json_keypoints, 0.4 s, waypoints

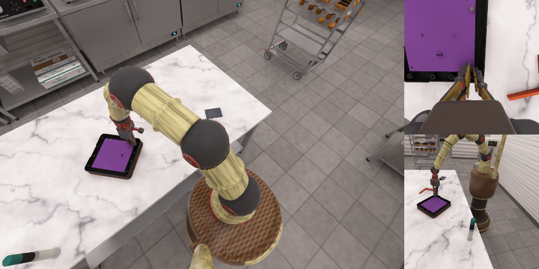R 648 188 66, 8 10 -99, 71 -70 -1, 8. Base. Camera 31 153 995, 38 -30 -88, -62 -78 1
{"arm": {"points": [638.2, 176.3, 184.9, 638.3, 197.8, 66.0, 658.1, 178.4, 65.7]}, "base": [0.0, 0.0, 0.000]}

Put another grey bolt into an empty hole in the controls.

{"arm": {"points": [638.4, 176.5, 182.9, 639.2, 196.9, 64.0, 657.1, 179.3, 63.8]}, "base": [0.3, -0.6, 0.000]}
